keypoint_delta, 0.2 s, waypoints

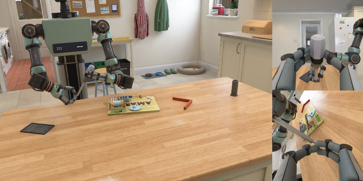R -364 504 1294, 78 57 28, -19 63 -75, 0, tips 0 -4 129, 12 3 130, -12 4 130. L -279 368 1328, -90 -34 -28, -32 7 94, 27, tips 0 21 144, 12 -23 146, -12 -23 146. Base. Camera 617, -1 34 94, 100 4 0

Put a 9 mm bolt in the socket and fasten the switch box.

R496506500503491510497509490t500488502i500512501m500511500 L564473542497532482487536510t500470485i500526490m500526489 B500499500
